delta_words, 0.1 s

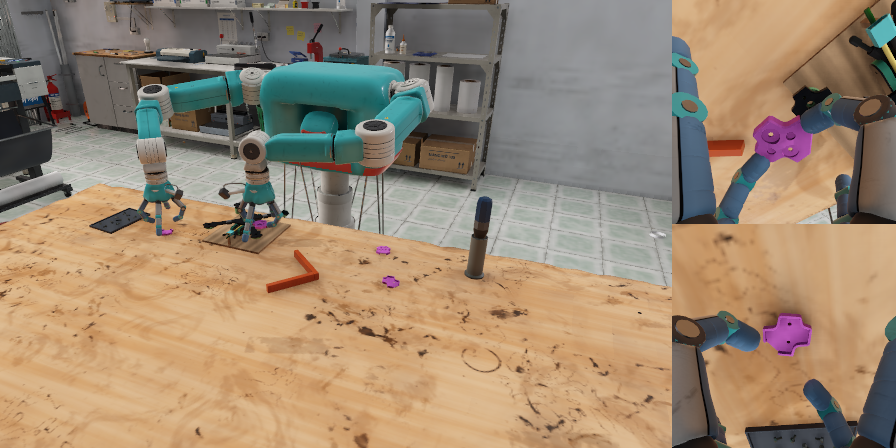R -497 599 1239, 0 100 0, -98 0 -19, 48, tips 0 -31 111, 96 0 109, 0 31 111, -92 0 112. L -197 552 1119, -1 100 1, -94 -1 33, 36, tips 0 25 111, 84 0 118, 0 -25 110, -76 0 122. Base. Camera 635, 0 44 90, 100 0 0

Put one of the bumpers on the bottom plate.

R right 0 open 1t500500500i501500500m500500500r496500496 L left 16 up 1 away 18 cw 3 close 15t500488493i500500500m500518489r500500500
